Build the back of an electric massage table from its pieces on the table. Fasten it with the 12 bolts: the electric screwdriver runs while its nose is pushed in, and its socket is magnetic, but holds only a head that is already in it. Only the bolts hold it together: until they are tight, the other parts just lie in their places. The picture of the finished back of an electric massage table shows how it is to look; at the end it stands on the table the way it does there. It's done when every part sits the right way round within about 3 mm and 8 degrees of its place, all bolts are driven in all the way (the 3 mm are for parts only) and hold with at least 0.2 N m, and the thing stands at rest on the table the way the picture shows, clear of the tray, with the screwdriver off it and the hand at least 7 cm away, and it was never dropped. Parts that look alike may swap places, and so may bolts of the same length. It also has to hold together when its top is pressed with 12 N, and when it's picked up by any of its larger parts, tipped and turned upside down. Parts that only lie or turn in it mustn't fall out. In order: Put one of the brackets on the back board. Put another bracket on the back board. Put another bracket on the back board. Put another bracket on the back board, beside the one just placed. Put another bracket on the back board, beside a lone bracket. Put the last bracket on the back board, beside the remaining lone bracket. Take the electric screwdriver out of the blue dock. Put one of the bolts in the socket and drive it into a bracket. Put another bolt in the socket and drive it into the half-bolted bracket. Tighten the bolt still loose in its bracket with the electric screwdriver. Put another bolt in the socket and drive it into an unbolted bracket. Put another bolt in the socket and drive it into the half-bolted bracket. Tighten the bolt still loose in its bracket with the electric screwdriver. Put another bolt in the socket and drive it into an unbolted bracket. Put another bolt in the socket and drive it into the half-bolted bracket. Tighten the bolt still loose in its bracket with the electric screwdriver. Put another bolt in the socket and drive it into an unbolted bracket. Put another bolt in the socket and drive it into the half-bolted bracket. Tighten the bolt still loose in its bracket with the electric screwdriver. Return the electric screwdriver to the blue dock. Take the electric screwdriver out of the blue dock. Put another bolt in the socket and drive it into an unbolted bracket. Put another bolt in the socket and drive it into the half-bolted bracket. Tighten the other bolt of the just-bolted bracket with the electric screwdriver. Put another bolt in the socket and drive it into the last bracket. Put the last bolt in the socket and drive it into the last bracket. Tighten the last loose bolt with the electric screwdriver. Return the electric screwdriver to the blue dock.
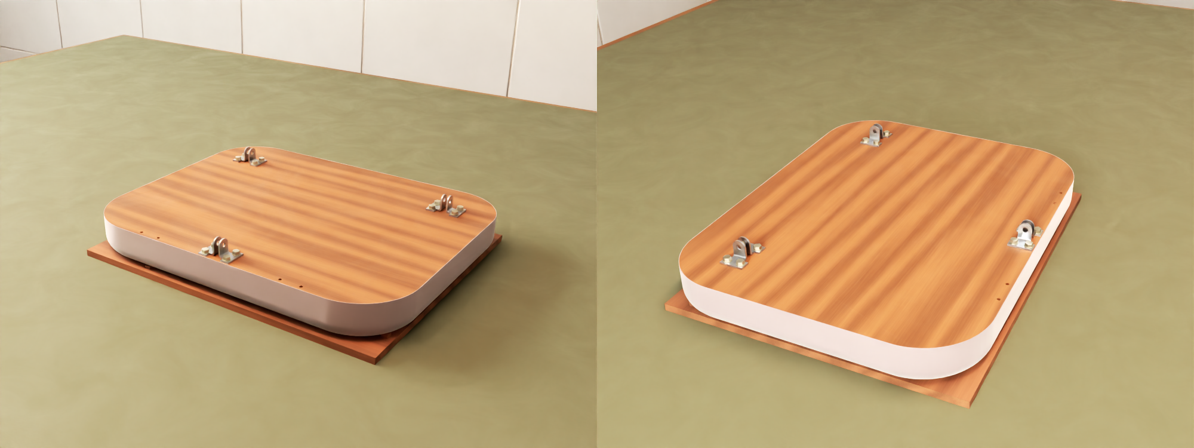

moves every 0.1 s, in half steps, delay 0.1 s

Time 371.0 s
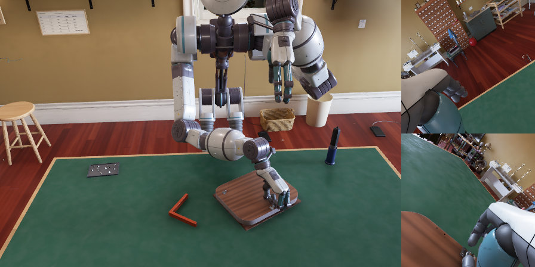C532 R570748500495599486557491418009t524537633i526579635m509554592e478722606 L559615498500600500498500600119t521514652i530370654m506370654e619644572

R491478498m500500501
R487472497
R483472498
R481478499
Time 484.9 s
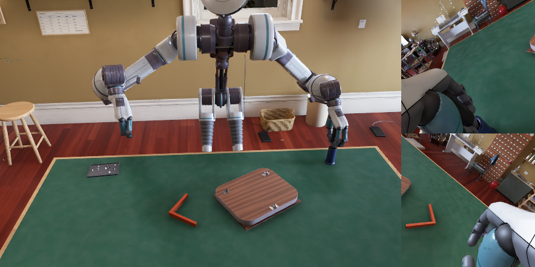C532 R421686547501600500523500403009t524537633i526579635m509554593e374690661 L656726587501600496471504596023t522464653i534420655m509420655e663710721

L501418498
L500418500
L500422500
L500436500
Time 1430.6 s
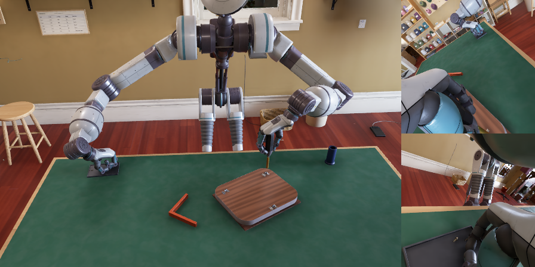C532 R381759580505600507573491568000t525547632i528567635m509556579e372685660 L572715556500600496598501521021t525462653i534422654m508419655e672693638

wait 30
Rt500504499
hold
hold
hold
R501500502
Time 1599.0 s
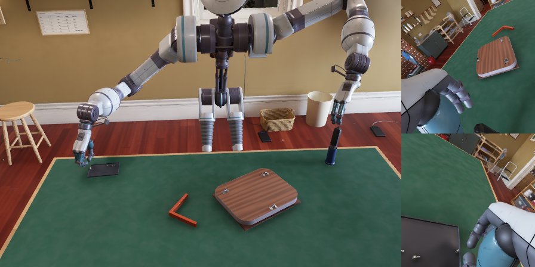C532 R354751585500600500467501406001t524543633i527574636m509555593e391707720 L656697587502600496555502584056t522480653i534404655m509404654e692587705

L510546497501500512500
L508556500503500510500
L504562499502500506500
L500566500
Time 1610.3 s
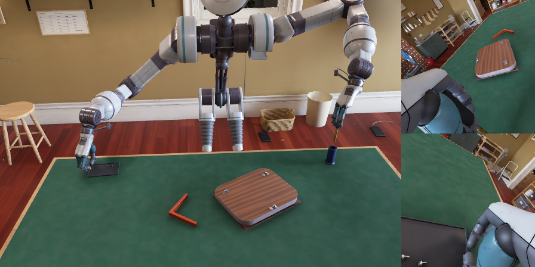C532 R357756582500600501467501406001t524543633i527574636m509555593e392709717 L657700586498600497555504584023t522462653i534419654m509418654e694596707

R500510500
R499508502i500499500 Lm499512496
Rt500503500i501495500
R500502500t500504500
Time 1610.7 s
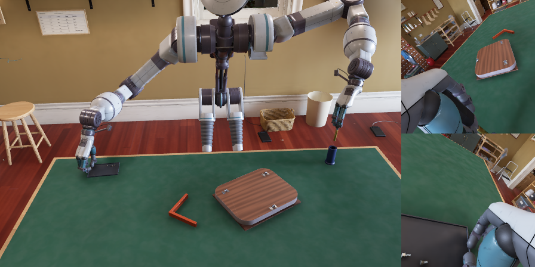C532 R357758582500600501467501406000t524543633i527573636m509555593e392710717 L657700586498600497555504584023t522462653i534419654m509419654e694596707

Ri501495500
Rt500503500i501495500
Rt500503501i500496500
Rt500503501
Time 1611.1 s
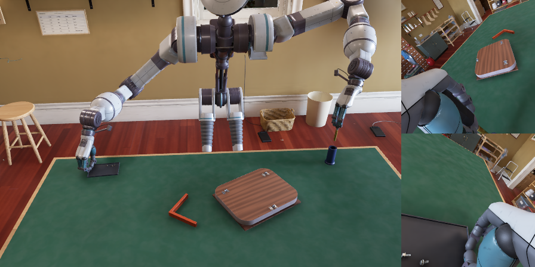C532 R357758582500600501467501406000t524548633i528566636m509555593e392710717 L657700586498600497555504584023t522462653i534419654m509419654e694596707

Rt500499500
Rt500500498i500497498m500500498
Rm500499496
Rt500502499
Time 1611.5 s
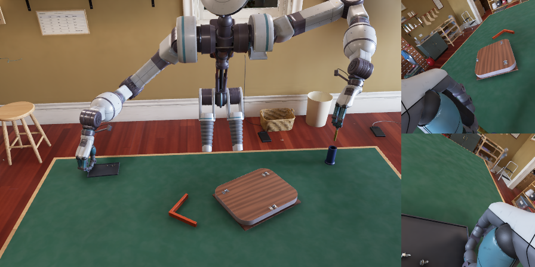C532 R357758582500600500467501406000t524547633i528565636m509555592e392710717 L657700586498600496555504584023t522462653i534419654m509419654e694596707

Rm500500496
Rm500500497
Rm500500497
Rm500500498
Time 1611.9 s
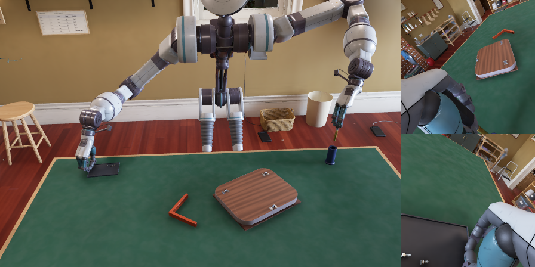C532 R357758582500600500467501406000t524548633i528565635m509554587e392710717 L657700586498600496555504584023t522462653i534419654m509419654e694596707

hold
hold
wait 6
R500498500
R500494500
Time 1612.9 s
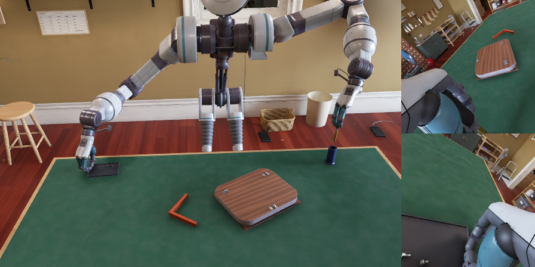C532 R357758582500600501467501406000t524548633i528565635m509554585e392710717 L657700586498600497555504584023t522462653i534419654m509419654e694596707

R500492500
R500490500
R500492500
R500492500
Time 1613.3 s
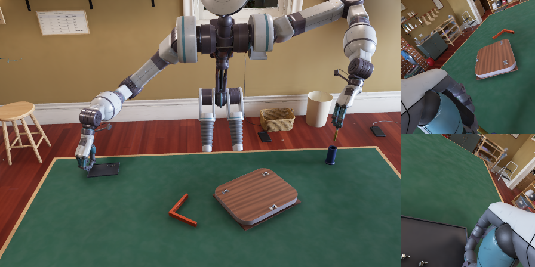C532 R357756582500600500467501406000t524548633i528565635m509554585e392709717 L657700586498600496555504584023t522462653i534419654m509419654e694596707

hold
hold
hold
hold
Re482472509
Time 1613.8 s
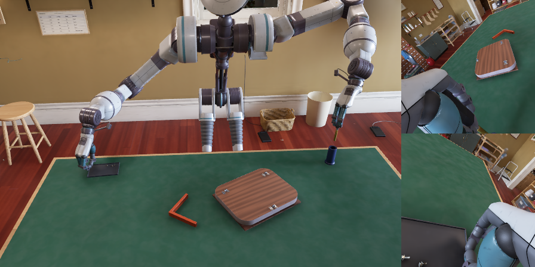C532 R357755582500600501467501406000t524548633i528565635m509554585e392709717 L657700586498600496555504584023t522462653i534419654m509419654e694596707

hold
R498498501
hold
hold
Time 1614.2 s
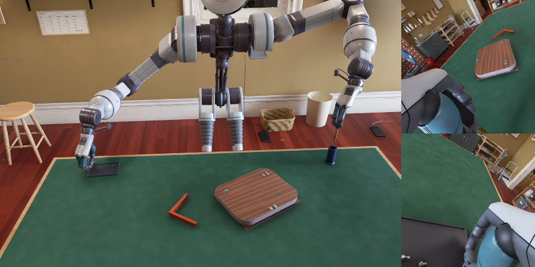C532 R357755582500600501467501406000t524548633i528565635m509554585e389705718 L657700586498600497555504584023t522462653i534419654m509419654e695596707

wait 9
R502498499t501503499i501497499
R512494497t501505498i501495498m500501497
R525490491m500500496
R545484483
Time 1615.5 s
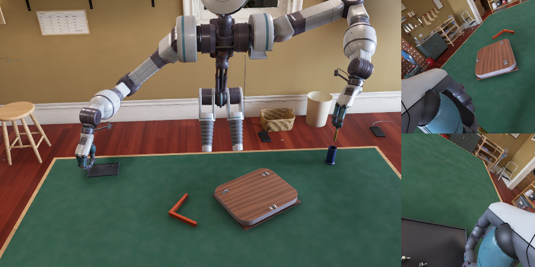C532 R358755582500600500467501406000t524548633i528565636m509555585e389705718 L657700586498600496555504584023t522462653i534419654m509419654e695596707

R563482474i501495497m500500497
R584482467m500501497
R596486463
R603492461 Lm500512495
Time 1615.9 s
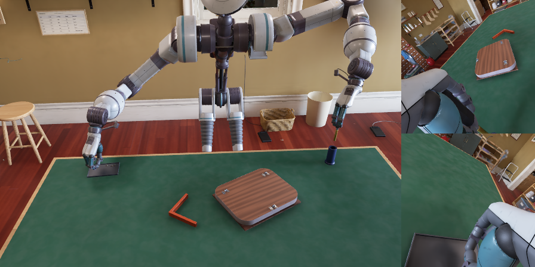C532 R370751577500600500467500406000t524548633i528565636m509555580e391708715 L657700586498600497555504584023t522462653i534419654m509419654e695596707

R603496459
R603502459498500499500
R599508460
R590516467
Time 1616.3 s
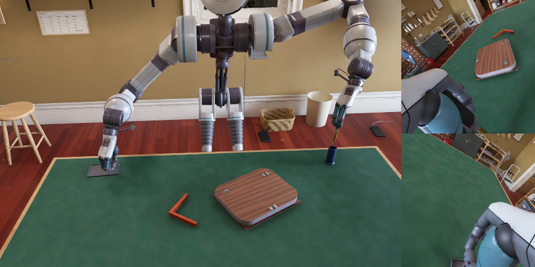C532 R394751568500600500466500406000t524548633i528565636m509555579e396716705 L657700586498600497555504584023t522462653i534419654m509419654e695596707

R573520472500500500500
R553526481
R532526487
R513520494
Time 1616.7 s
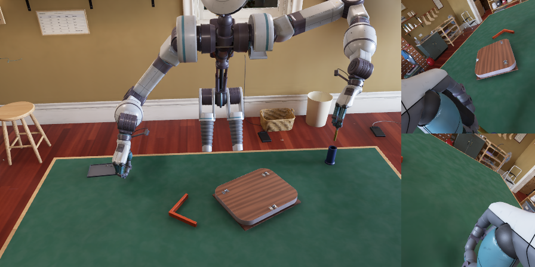C532 R407754563500600500466500406000t524548633i528565636m509555579e400721700 L657700586498600497555504584023t522462653i534419654m509419654e695596707

R504514499
R501510502
R501508502t500503499i500497498
R498504501t500501500i500499500
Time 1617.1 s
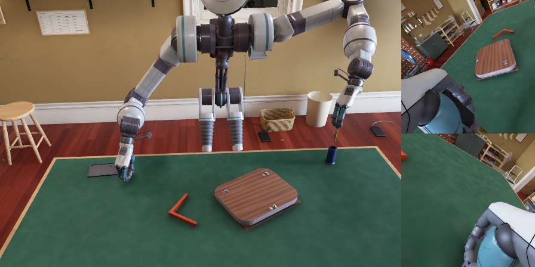C532 R408758562500600500466500406000t524548633i528565636m509555579e401722700 L657700586498600496555504584023t522462653i534419654m509419654e695596707

Rt500499500i500501500
hold
Rt500498500i500502500
Rt500495500i499506500m500499506
